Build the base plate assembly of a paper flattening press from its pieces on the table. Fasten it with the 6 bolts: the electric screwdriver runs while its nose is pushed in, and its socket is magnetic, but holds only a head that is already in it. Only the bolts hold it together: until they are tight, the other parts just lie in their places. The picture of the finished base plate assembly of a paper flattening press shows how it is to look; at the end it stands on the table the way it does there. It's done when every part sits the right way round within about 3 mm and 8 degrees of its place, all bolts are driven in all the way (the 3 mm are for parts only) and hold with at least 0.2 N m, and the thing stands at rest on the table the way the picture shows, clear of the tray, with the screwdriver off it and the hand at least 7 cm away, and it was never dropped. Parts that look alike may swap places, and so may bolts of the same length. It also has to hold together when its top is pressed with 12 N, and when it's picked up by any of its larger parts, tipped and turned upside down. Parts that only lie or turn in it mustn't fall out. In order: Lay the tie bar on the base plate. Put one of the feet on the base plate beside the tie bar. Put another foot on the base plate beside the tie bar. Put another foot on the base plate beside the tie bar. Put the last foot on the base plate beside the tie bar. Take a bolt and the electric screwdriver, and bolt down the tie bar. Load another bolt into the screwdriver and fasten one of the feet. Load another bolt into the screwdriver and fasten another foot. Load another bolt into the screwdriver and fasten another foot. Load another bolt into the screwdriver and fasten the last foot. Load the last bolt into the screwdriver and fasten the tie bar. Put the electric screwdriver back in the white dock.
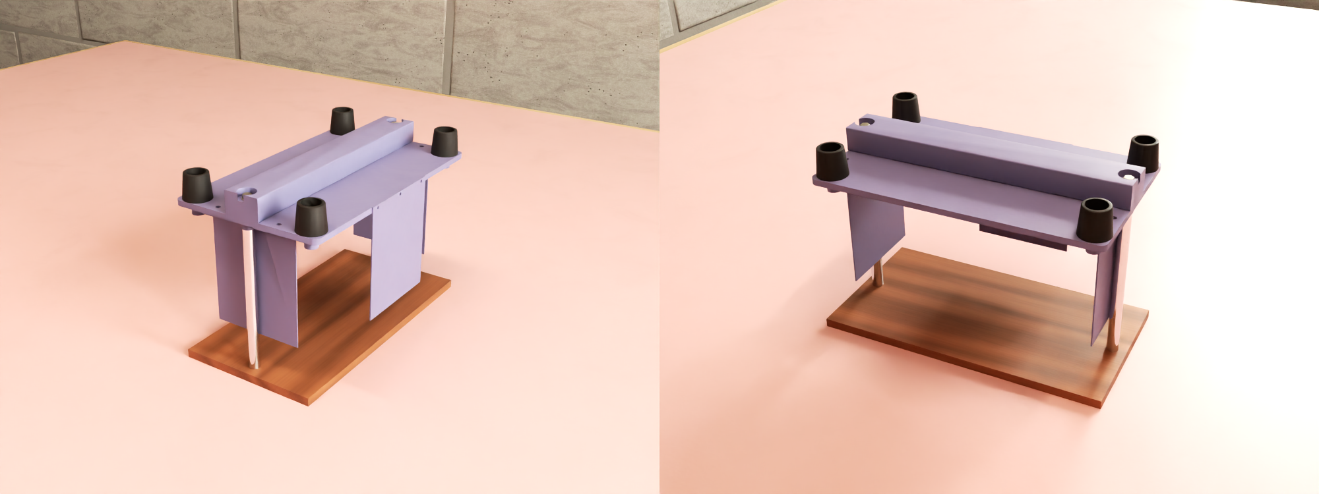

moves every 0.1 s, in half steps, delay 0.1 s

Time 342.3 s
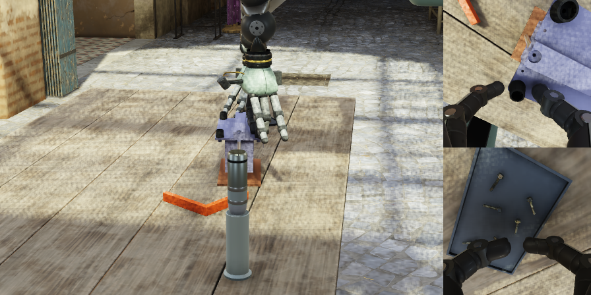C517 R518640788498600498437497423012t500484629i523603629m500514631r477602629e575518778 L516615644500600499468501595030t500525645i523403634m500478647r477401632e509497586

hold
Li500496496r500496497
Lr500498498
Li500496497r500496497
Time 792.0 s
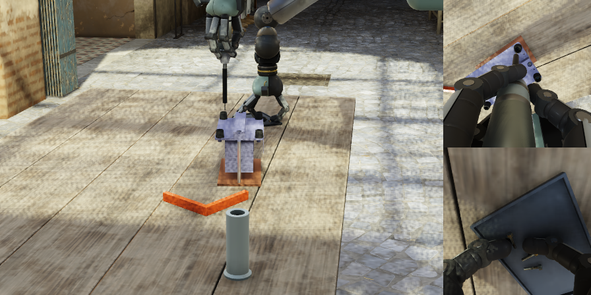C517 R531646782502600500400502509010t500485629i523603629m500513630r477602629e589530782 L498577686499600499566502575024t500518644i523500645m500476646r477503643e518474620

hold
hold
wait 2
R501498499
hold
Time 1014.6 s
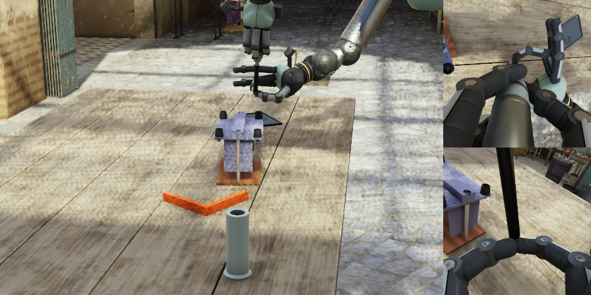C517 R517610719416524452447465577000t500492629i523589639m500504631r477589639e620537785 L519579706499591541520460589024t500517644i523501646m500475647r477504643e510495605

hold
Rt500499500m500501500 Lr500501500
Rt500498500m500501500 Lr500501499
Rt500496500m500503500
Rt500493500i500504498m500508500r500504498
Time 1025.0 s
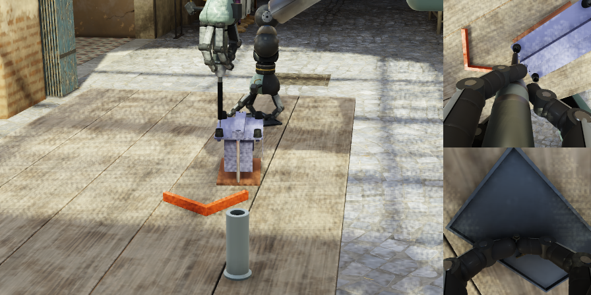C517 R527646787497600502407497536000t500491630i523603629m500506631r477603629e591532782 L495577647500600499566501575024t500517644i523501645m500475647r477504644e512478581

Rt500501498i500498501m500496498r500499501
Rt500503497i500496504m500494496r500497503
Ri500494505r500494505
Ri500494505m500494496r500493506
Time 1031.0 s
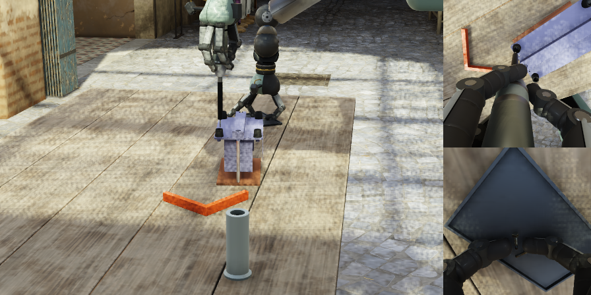C517 R528646788497600502407497536010t500486629i523602629m500513631r477603629e591532782 L495577647500600499566501575024t500517644i523501645m500475647r477504644e512478581

hold
hold
hold
hold
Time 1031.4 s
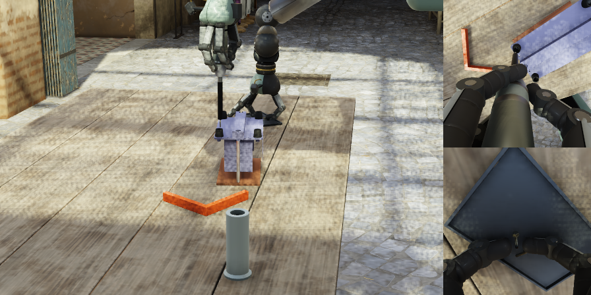C517 R528646788497600502407497536010t500486629i523602629m500513631r477603629e591532782 L495577647500600499566501575024t500517644i523501645m500475647r477504644e512478581

hold
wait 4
Rt500501500m500499500
Rt500504500m500496500
Rt500505500m500495500
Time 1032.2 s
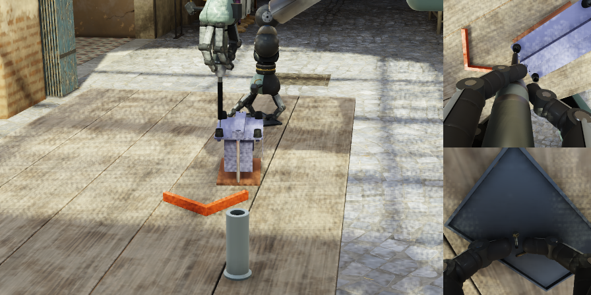C517 R528646788497600502407497536009t500486629i523602629m500512630r477603629e591532782 L495577647500600499566501575024t500517644i523501645m500475647r477504644e512478581

Rm500495500
Rt500504500m500495500
Rt500504500m500495500
Rt500504500m500497500
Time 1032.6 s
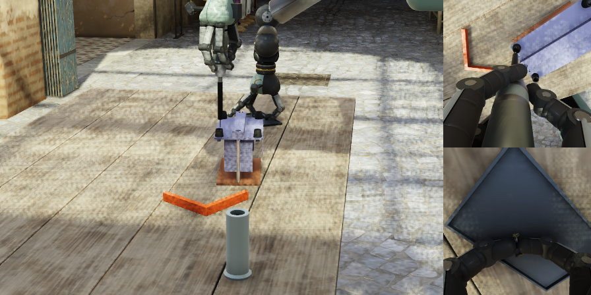C517 R528646788497600502407497536000t500491629i523602629m500507631r477603629e591532782 L495577647500600499566501575024t500517644i523501645m500475647r477504644e512478581

Rt500500499m500498498
Rt500502498i500496503m500494496r500498502
Rt500502497i500494505r500495504
Rt500504497i500494505m500493496r500493506
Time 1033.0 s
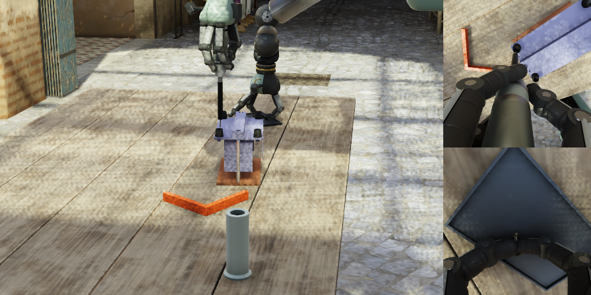C517 R528646788497600502407497536000t500491629i523600631m500506631r477602630e591532782 L496577647500600499566501575024t500517644i523501645m500475647r477504644e512478581

Ri500494505m500492495r500494505
Rt500505497i500494505r500494505
Ri500493505r500493506
Ri500493504r500492506
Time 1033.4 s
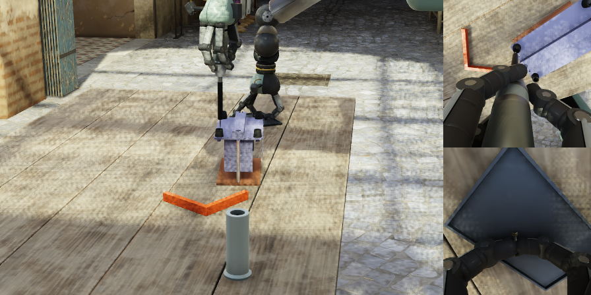C517 R528646788497600502407496536000t500491629i523594637m500505630r477598633e591532782 L496577647500600499566501575024t500517644i523501645m500475647r477504644e512478581

Rr500492506 Lr500499501
Ri500494504
Ri500493504
hold
Ri500495503
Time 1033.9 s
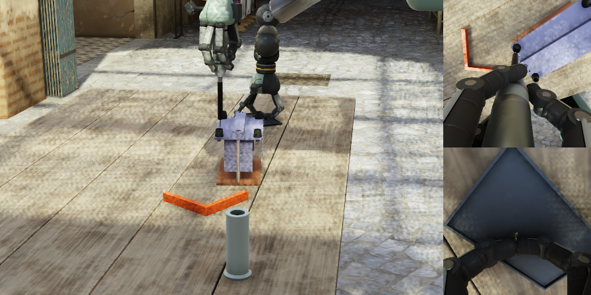C517 R527645788496600502407495536000t500491628i523587641m500505630r477596635e591531783 L496577646500600499566501575024t500517644i523501645m500475647r477503644e512478581

Ri500495503r500493505
hold
Rt500503498i500496502m500494497
Rt500502499i500499501m500496498r500495503 Lr500501500
Ri500500499r500497502
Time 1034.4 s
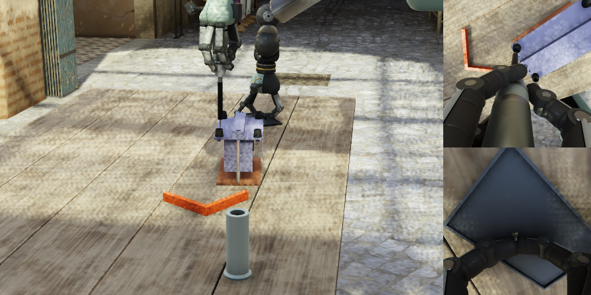C517 R527645788496600502407495536000t500492629i523587641m500505630r477596635e592531783 L496577647500600499566501575024t500517644i523501645m500475647r477504644e512478581

Ri500501499
Ri500502499m500495498r500495504 Lr500499500
Ri500501500r500495504
Rt500503498r500496503
Ri500502499r500498502
Ri500502498
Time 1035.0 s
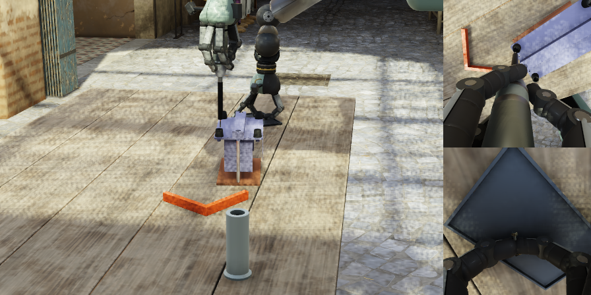C517 R528646788496600502407495536000t500491629i523589640m500504631r477596635e592531783 L496577646500600499566501575024t500517644i523501645m500475647r477504644e512478581

Ri500503498
Ri500503497
hold
hold
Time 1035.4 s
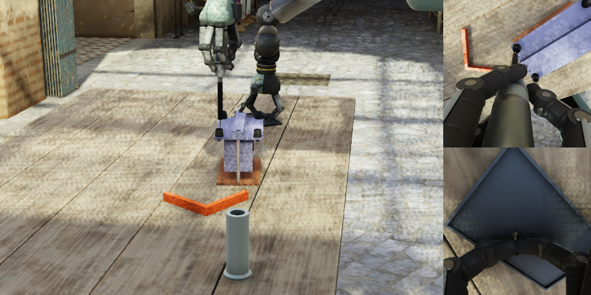C517 R528646788496600502407496536000t500492629i523591639m500504631r477598634e591532783 L496577647500600499566501575024t500517644i523501645m500475647r477503644e512478581

hold
hold
hold
hold
hold
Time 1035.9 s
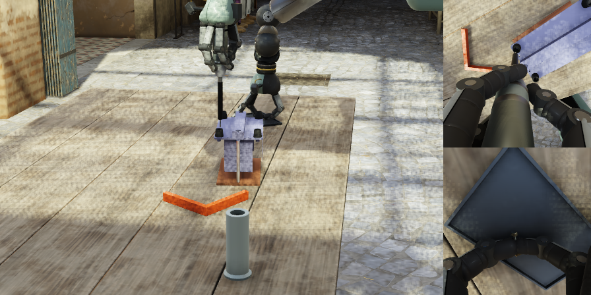C517 R528646788496600502407496536000t500492629i523590639m500504630r477598634e591532783 L496577647500600499566501575024t500517644i523501645m500475647r477503644e512478581

hold
hold
hold
Lr500501500
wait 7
Rm500496497
hold
hold
hold
hold
hold
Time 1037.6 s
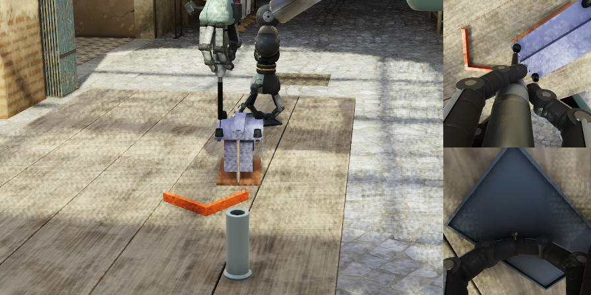C517 R528646788496600502407496536000t500492628i523590639m500504630r477598634e591532783 L496577647500600499566501575024t500517644i523501645m500475647r477504644e512478581

hold
hold
hold
hold
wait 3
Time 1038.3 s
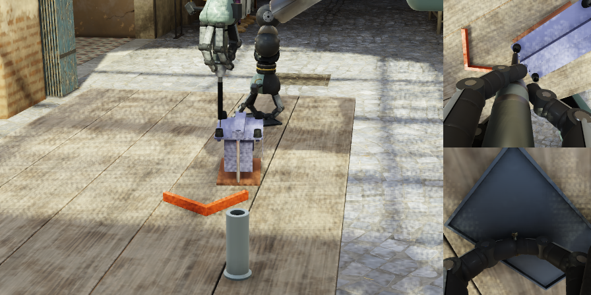C517 R528646788496600502407496536000t500492628i523590639m500504630r477598634e591532783 L496577647500600499566501575024t500517644i523501645m500475647r477504644e512478581

hold
hold
hold
hold
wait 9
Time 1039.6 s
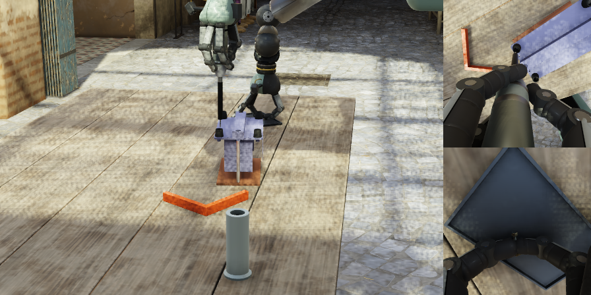C517 R528646788496600502407496536000t500492628i523590639m500504630r477598634e591532783 L496577647500600499566501575024t500517644i523501645m500475647r477504644e512478581

hold
hold
hold
hold
hold
Lr500501499
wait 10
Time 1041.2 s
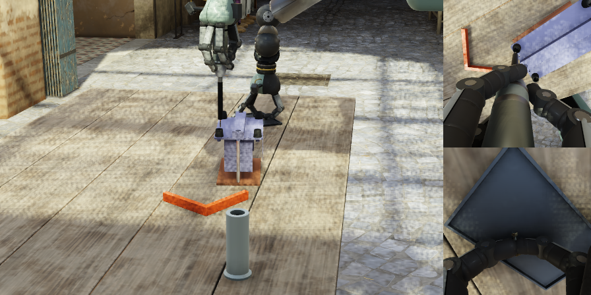C517 R528646788496600502407496536000t500492628i523590639m500504630r477598634e591532783 L496577647500600499566501575024t500517644i523501645m500475647r477504644e512478581

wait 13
Lr500500501
hold
Lr500501500
Lr500501499
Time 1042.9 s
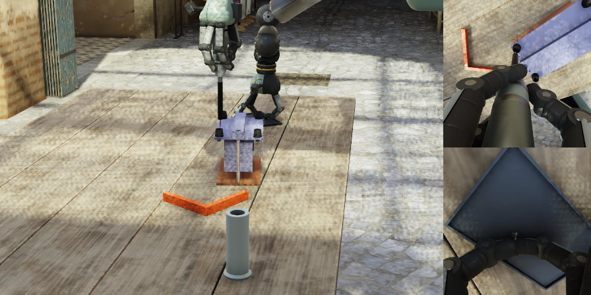C517 R528646788496600502407496536000t500492628i523590639m500504630r477598634e591532783 L496577647500600499566501575024t500517644i523501645m500475647r477504644e512478581

hold
hold
hold
hold
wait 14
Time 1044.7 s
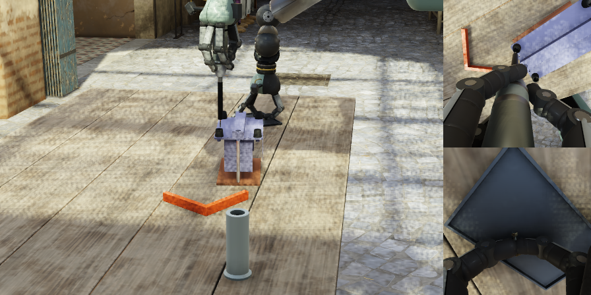C517 R528646788496600502407496536000t500492628i523590639m500504630r477598634e591532783 L496577647500600499566501575024t500517644i523501645m500475647r477504644e512478581

hold
hold
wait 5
L501498499
L500502503e500494511
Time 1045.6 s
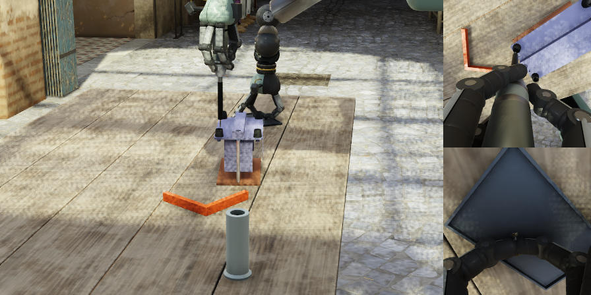C517 R528646788496600502407496536000t500492628i523590639m500504630r477598634e591532783 L495577647500600499566501575024t500517644i523501645m500475647r477504644e512478581

L500506503
L500506503e501492514
L500508500
L500506500
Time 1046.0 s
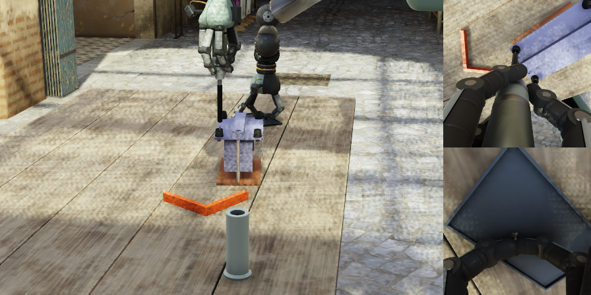C517 R528646788496600502407496536000t500492628i523590639m500504630r477597634e591531782 L495579648500600499566501575024t500517644i523501645m500475647r477504644e512477583

L500506497
L500502497
L501500499
hold
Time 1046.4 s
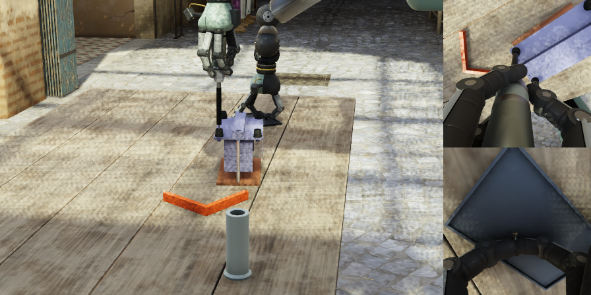C517 R528646788496600502407496536000t500492628i523590639m500504630r477597634e591531782 L495580648500600499566501575024t500517644i523501645m500475647r477504644e512478583

hold
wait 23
L503498497
L503500497
L503502497
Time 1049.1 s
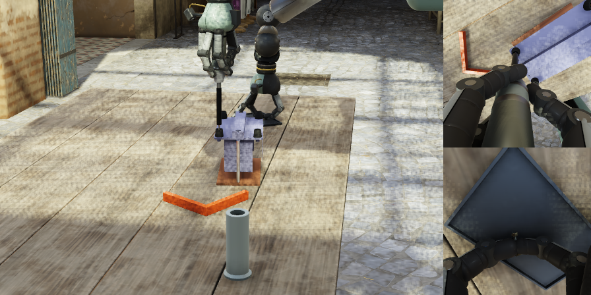C517 R528646788496600502407496536000t500492628i523590639m500504630r477598634e591531782 L495580648500600499566501575024t500517644i523501645m500475647r477504644e512478583

hold
L501502499
L503502497
L503502497
